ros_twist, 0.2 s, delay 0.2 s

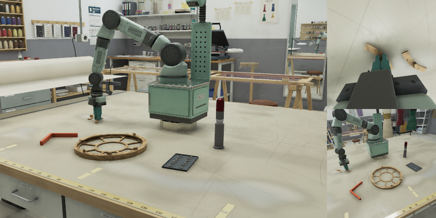R 144 -440 23, 0 0 -100, -4 -100 0, 7. Camera 1460 827 465, -83 -52 -22, -53 85 0

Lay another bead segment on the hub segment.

twist: {linear: {x: 0.146, y: 0.093, z: 0.098}, angular: {x: -0.01, y: -0.01, z: 0.08}}
gripper: {position: 0.000}
